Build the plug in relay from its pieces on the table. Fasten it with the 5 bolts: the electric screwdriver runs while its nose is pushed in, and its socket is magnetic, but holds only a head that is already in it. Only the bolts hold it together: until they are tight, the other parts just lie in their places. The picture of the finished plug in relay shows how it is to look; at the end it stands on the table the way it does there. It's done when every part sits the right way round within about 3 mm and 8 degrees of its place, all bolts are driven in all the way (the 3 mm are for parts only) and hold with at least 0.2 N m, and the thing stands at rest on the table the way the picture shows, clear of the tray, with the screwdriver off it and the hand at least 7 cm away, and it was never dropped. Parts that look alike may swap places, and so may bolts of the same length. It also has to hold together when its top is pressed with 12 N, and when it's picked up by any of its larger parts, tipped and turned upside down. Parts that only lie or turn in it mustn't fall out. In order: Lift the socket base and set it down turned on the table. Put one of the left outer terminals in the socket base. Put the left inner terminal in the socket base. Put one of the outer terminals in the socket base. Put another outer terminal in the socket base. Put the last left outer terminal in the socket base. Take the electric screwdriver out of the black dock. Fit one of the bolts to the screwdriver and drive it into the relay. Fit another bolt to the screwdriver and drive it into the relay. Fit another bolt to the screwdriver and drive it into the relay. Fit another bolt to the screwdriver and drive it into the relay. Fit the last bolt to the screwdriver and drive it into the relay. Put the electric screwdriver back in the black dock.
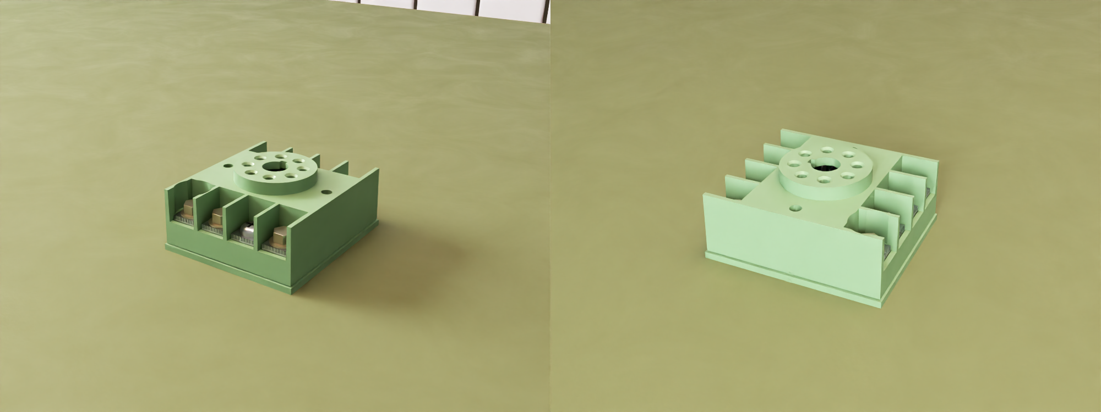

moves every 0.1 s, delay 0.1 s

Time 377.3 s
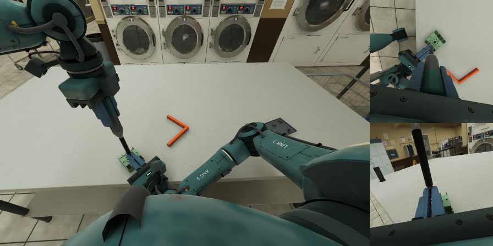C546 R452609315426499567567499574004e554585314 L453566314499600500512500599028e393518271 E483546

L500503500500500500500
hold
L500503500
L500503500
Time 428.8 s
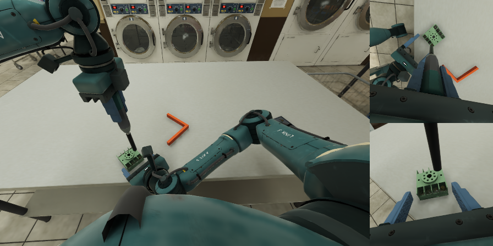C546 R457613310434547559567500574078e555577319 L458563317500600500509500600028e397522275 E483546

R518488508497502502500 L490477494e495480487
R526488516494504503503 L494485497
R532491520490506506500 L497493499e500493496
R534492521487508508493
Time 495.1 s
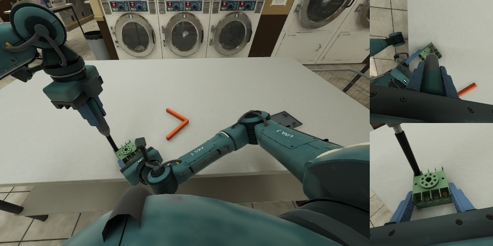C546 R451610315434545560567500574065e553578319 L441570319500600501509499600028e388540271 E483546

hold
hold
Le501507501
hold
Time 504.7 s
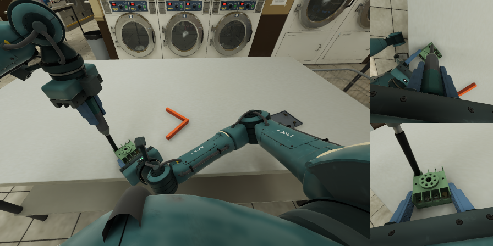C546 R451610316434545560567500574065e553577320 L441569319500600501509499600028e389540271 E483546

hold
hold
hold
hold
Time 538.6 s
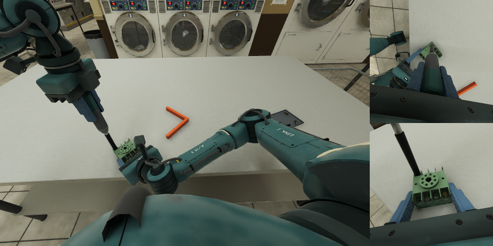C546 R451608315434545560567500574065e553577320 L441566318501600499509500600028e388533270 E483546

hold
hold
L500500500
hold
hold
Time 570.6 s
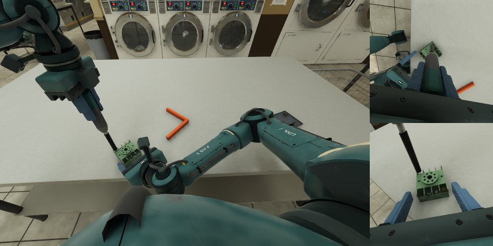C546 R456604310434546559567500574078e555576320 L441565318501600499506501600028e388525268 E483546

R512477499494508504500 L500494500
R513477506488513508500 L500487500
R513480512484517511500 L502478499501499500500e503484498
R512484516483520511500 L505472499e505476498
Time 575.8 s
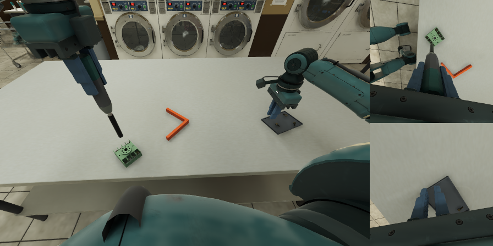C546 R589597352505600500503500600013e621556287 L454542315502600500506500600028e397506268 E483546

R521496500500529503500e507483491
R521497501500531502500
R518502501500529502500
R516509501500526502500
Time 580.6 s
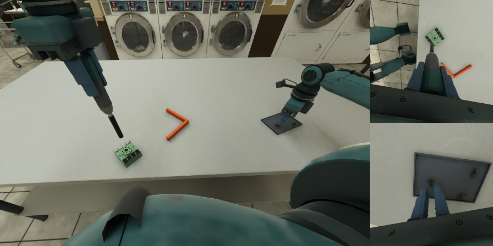C546 R603609352498600499573502569013e625548281 L454543315502600500506500600028e397506268 E483546

R501508499
R500506499500501500500
R499503500
R499503500
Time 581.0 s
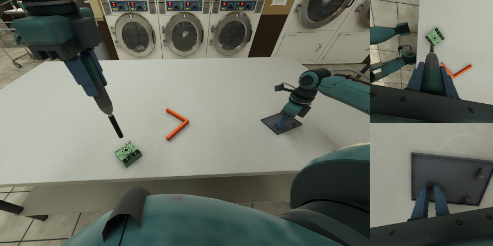C546 R603612352498600499575502567013e625550281 L454543315502600500506500600028e397506268 E483546

R500502500
R501502500
hold
R500501500
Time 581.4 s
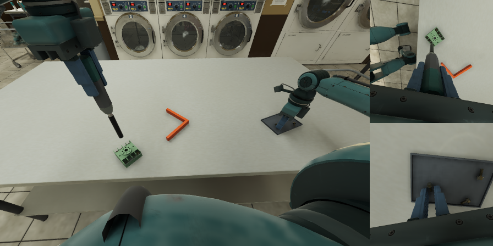C546 R603613352498600499575502566013e625550281 L454543315502600500506500600028e397506268 E483546

R500501500500501500487
R500500500
hold
hold
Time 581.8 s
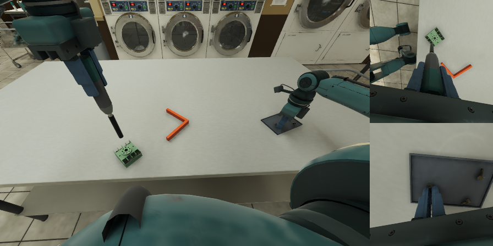C546 R603614352498600499575502566004e625551281 L454543315502600500506500600028e397506268 E483546

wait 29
R500499500
R500492500
R500482501
R499473501500499500500
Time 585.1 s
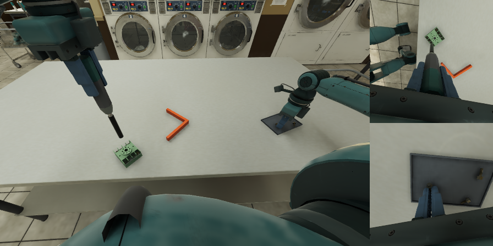C546 R603613352498600499575502566004e625550281 L454543315502600500506500600028e397506268 E483546

R499468499499497500500
R497466499499491498500
R494469498499483497500
R489479497499476497500
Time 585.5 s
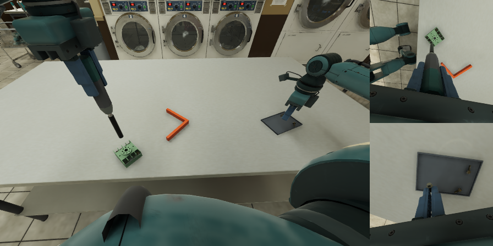C546 R603599352499600499571501571004e625547281 L454543315502600500506500600028e397506268 E483546

R486488497499472496500
R483496498498470495500
R482501499499469496500
R481504499499470496500
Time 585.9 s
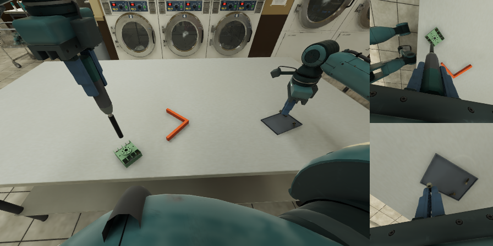C546 R597592351506600498537499593004e623552285 L454543315502600500506500600028e397506268 E483546

R480505499499470496500
R479505501499470496500
R479505502499471496500
R478504501499471496500e494502509
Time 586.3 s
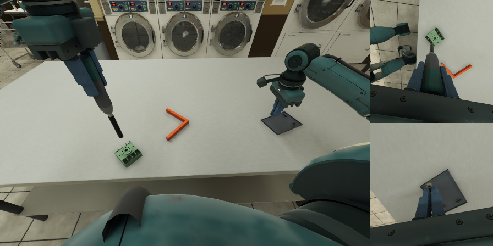C546 R588594351513599501491500600004e620557288 L454543315502600500506500600028e397506268 E483546

R477504500499471496500
R477504500500471496500
R476504501500472496500
R475502502500472495500
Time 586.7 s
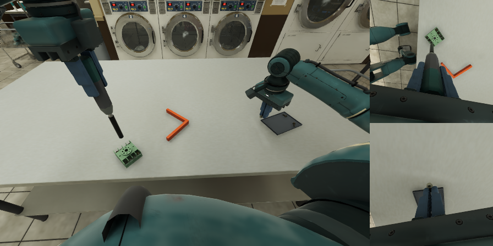C546 R578597351518598507449503586004e617559292 L454543315502600500506500600028e397506268 E483546

R474501502500472495500e491503513
R474501501501472495500e493498512
R475501501501472495500
R474501501501472494500
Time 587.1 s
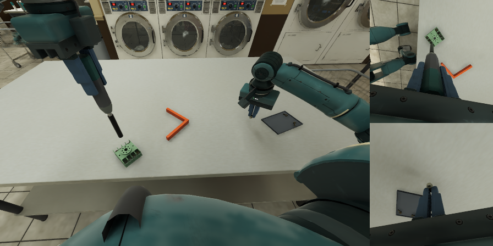C546 R568596352521597514421508560004e613560298 L454542315502600500506500600028e397506268 E483546

R473501501501473494500
R473499500501473493500
R473498500502473493500
R472498500502473493500
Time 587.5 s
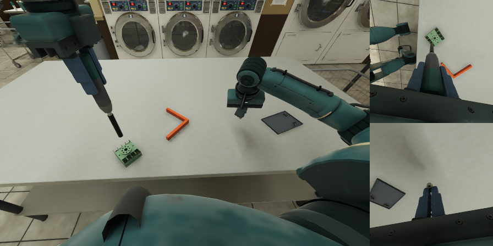C546 R557596353521595525404516522004e607563303 L454542315502600500506500600028e397506268 E483546

R471499500502474493500
R471498499503474492500
R472497499503473492500
R473496499504474492500
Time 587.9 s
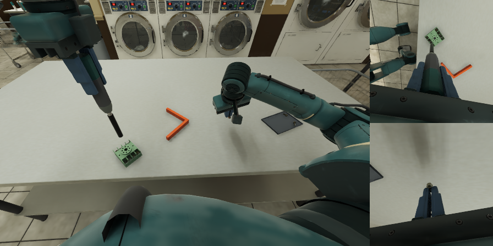C546 R542596353519591538407529478004e601565308 L454542315502600500506500600028e397506268 E483546

R473496498504475491500e487497510
R472495497504475490500
R472495496505474490500
R471495496505474490500
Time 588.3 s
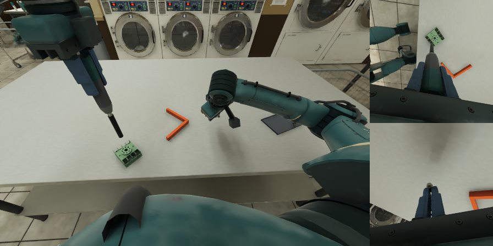C546 R532594352515586548424541450004e595565312 L454543315502600500506500600028e397506268 E483546

R471494496505475490500
R471494495506475490500
R472494494507476489500
R473494493508476489500
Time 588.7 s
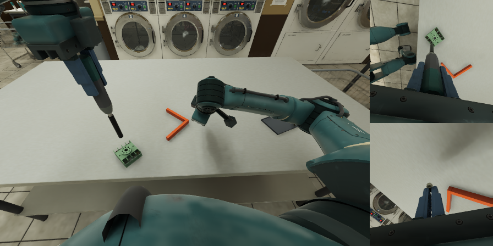C546 R517592350505579561460557428004e588564317 L454543315502600500506500600028e397506268 E483546

R473494491508476488500
R473493490508477488500
R473493490508477488500
R473494489509477487500e484490509
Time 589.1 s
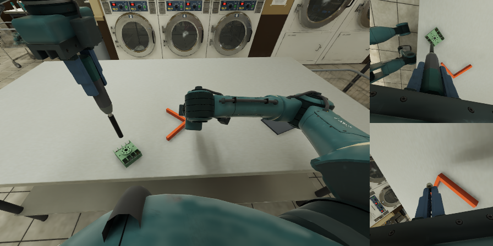C546 R507589347497572569494569428004e581562321 L454543315502600500506500600028e397506268 E483546

R474494489510477487500
R475494488511478487500
R476495486511478487500
R476495485511478487500
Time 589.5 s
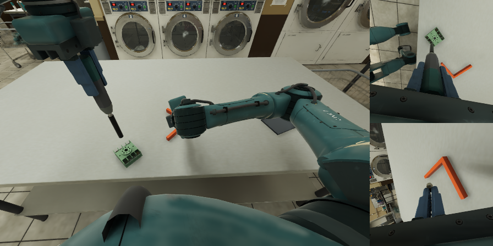C546 R493586341483562577536576446004e573559324 L454543315502600500506500600028e397506268 E483546

R476495484512478487500
R477497484513479487500
R477498483514480486500
R477499482515480486500e478487505
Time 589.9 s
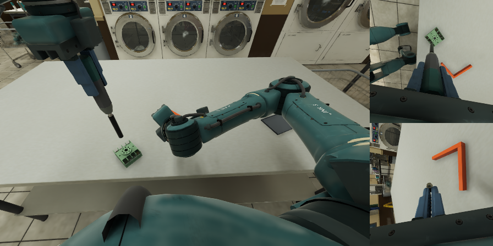C546 R483584334469552579564573477004e566555326 L454543315502600500506500600028e397506268 E483546

R478500482515480487500
R479500481515480486500
R480501480516481486500e481495502
R482503480517481487500
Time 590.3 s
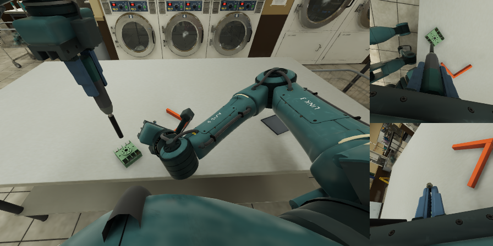C546 R473585326454542579580558516004e557550328 L454543315502600500506500600028e397506268 E483546

R483506479517481487500
R484508480518482487500
R484511481518483487500
R484516482518484488500
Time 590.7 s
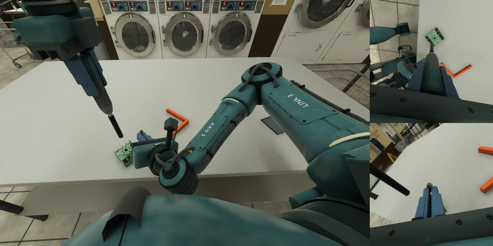C546 R465587317440532573580532551004e548547328 L454543315502600500506500600028e397506268 E483546

R486521484517486489500
R487523490513489492500
R488523497508492495500
R489517503
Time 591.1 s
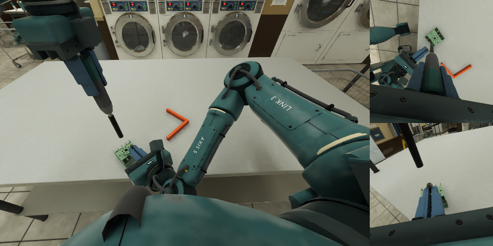C546 R459595311430524567570504572004e538547327 L454543315502600500506500600028e397506268 E483546

R490510507501499499500
R490504509
R492501509
R495499505e497495500
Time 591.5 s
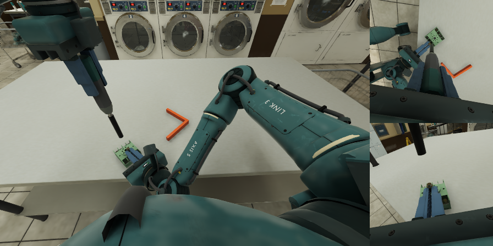C546 R454601313428524565567500574004e535549326 L454543315502600500506500600028e397506268 E483546

hold
hold
hold
hold
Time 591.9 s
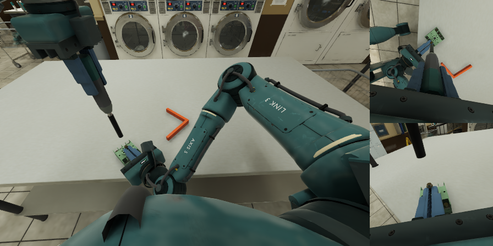C546 R453600314428524565567500574004e534547326 L454542315502600500506500600028e397506268 E483546

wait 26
L500503500
L500510500
L500515499
L500515499
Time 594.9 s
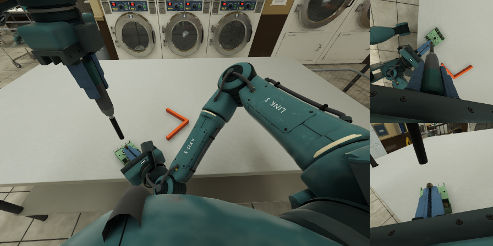C546 R453600314428524565567500574004e534547326 L454546315502600500506500600028e396507268 E483546

L500514500
L500511500
L500508499
L500505499
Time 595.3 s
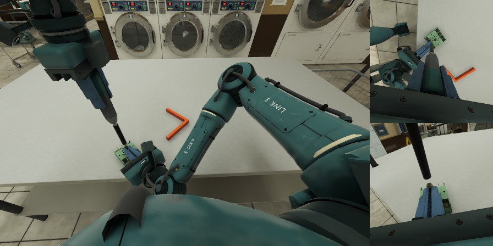C546 R453600314428524565567500574004e534547326 L454552314502600500506500600028e395510268 E483546

L500504500
L500503500
L500502500
hold
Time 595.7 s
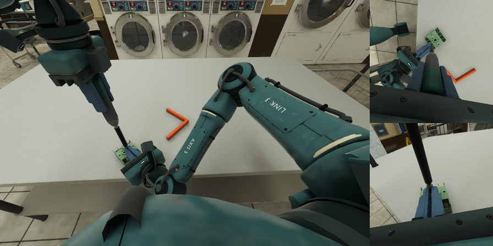C546 R453600314428524565567500574004e534547326 L454554314502600500506499600028e394511269 E483546

L500500500
L500500500
L500500499
L500500499
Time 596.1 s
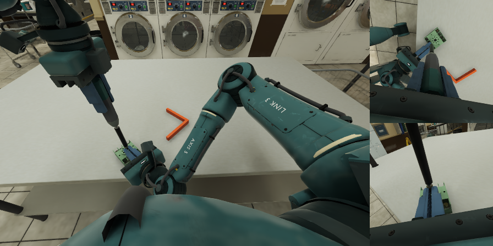C546 R453600314428524565567500574004e534547326 L454554314502600500506500600028e394511269 E483546

hold
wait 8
L500501500
L500503500
L500505500
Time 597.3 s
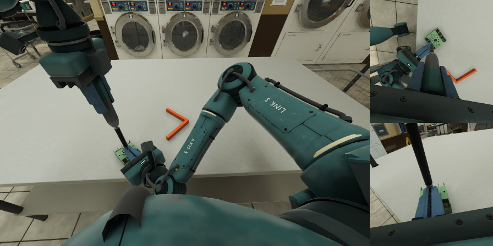C546 R453600314428524565567500574004e534547326 L454555314502600500506499600028e394511269 E483546

L500505500
hold
R500497500 L500503500
L500503500
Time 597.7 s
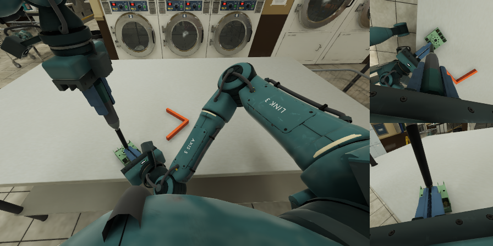C546 R453601314428525565567500574004e534547326 L454556314502600500506500600028e394512269 E483546

hold
L500504500
hold
hold
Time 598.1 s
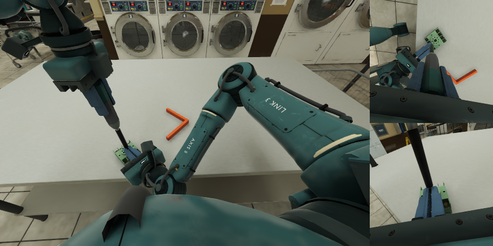C546 R453600314428525565567500574004e535547326 L454556314502600500506499600028e394512269 E483546

L500503500
hold
L500503500
L500503500
L500504500
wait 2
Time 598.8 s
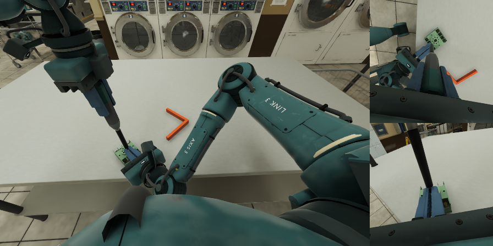C546 R453601314428525565567500574004e535547326 L454557314502600500506500600028e394512269 E483546

L500503499500500500500
hold
L500502500e498511504
hold
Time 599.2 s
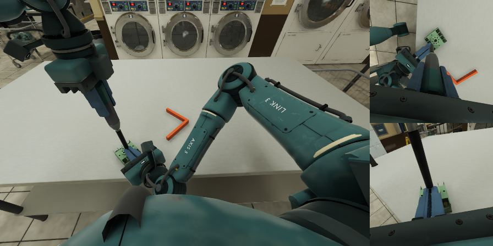C546 R453600314428525565567500574004e535547326 L454557314502600500505499600028e394513269 E483546

hold
hold
L500500500
R500499500501500500540 L500499500
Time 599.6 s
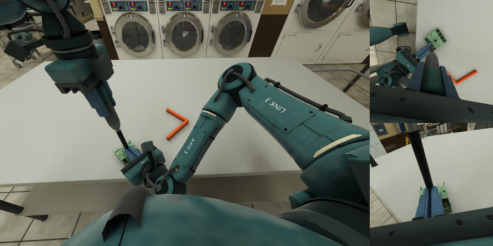C546 R453601314428525565567500574003e534547326 L454557314502600500505500600028e393515270 E483546

R500499500501500500540
R500500500500500500540 L500500499
R501501500500500500539
R501501500
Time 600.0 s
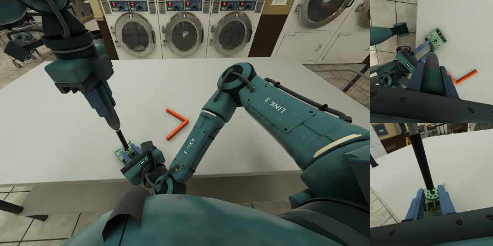C546 R452600314428524565567500574031e534547326 L454557314502600500505500600028e393515270 E483546

hold
hold
hold
hold
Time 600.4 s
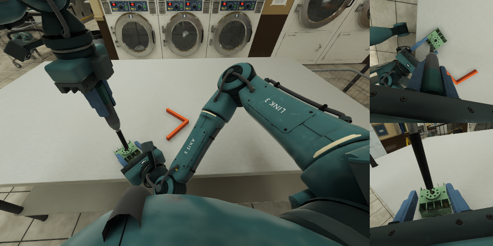C546 R453600314428524565567500574056e534547326 L454557314502600500505500600028e394515270 E483546

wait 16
R500500500500500500528
R500502500
R500506500
R499510500497500497500 L498499495
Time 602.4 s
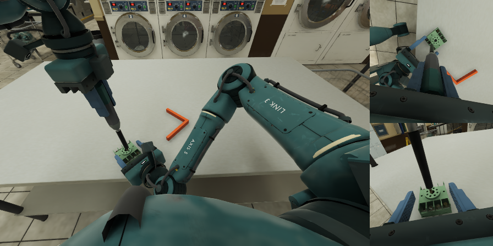C546 R453601314428524565567500574072e534547326 L454557314502600500505500600028e394515270 E483546

R498514501493500493500 L495500489
R497514501491500491500 L493504486
R498514500491500490500 L492509487
R499513500493500492500 L495513491
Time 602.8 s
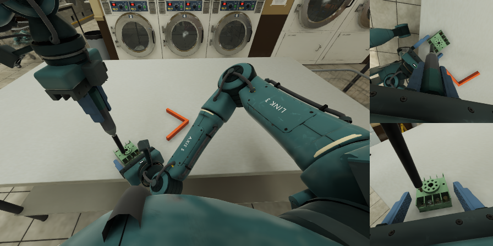C546 R452607315431538562567500574084e534547326 L452559310502600501505499600028e391516267 E483546

R499510500495500495500 L499513497
R500506500497500497500 L500511500
L500509500
L500505500
